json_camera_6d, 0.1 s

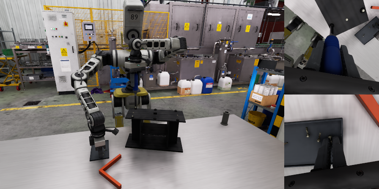R -214 310 773, -1 94 34, 37 32 -88, 6. L -37 -60 835, -2 94 35, -73 23 -64, 29. Base. Camera 570, 1 -94 -34
{"right": {"position": [-0.214, 0.310, 0.773], "rotation": [0.931, -0.115, 0.347, 0.365, 0.317, -0.875], "gripper": 0.006}, "left": {"position": [-0.037, -0.060, 0.835], "rotation": [0.685, 0.269, -0.677, -0.729, 0.230, -0.645], "gripper": 0.029}, "base": [0.000, 0.000, 0.000]}

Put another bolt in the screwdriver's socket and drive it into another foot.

{"right": {"position": [-0.214, 0.310, 0.773], "rotation": [0.931, -0.114, 0.347, 0.365, 0.317, -0.875], "gripper": 0.000}, "left": {"position": [-0.037, -0.061, 0.835], "rotation": [0.685, 0.270, -0.677, -0.729, 0.230, -0.645], "gripper": 0.000}, "base": [0.000, 0.000, 0.000]}
